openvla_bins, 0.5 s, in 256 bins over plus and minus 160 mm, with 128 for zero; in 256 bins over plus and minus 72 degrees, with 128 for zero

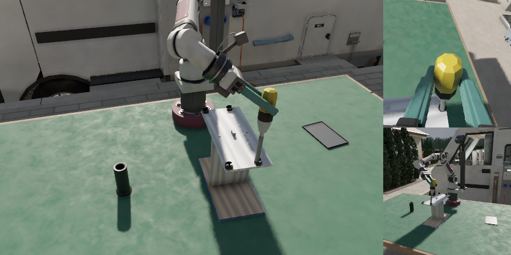R 181 -48 756, 81 53 24, -2 44 -90, 33. Camera 745, 0 -81 -58

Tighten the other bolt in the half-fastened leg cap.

128 130 129 128 128 128 0
